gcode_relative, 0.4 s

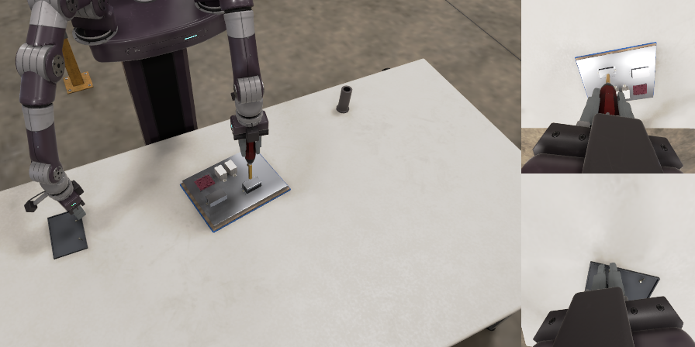R 411 -411 33, -4 8 -100, 92 38 0, 8. L 532 98 210, 2 0 -100, -20 -98 -1, 30. Base. Camera 1300 -242 1193, -55 27 -79, 42 91 2

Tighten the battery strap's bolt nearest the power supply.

T1 G91 G1 X0.3 Y-0.4 Z-0.4 A0.0 B0.0 C0.0 S9.0
T2 G91 G1 X3.4 Y-24.4 Z-30.5 A0.3 B0.1 C-2.4 S0.1
